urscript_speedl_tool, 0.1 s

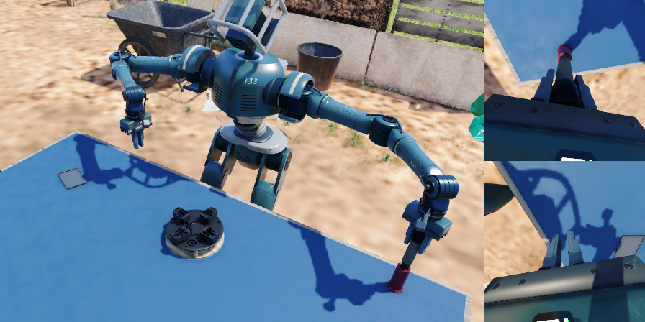R -340 829 1260, 0 100 0, -63 0 -78, 13. L 548 789 766, 0 100 -1, -60 0 80, 35. Base. Camera 980, 4 57 82, 100 -7 0

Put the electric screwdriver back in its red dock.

speedl(in_tool([0.000, 0.000, 0.000, 0.00, 0.00, 0.00]), a=5) # right
rq_move(226) # right
speedl(in_tool([0.001, 0.001, 0.009, 0.00, 0.00, 0.00]), a=5) # left
rq_move(254) # left
set_base([0.000, 0.000, 0.00])
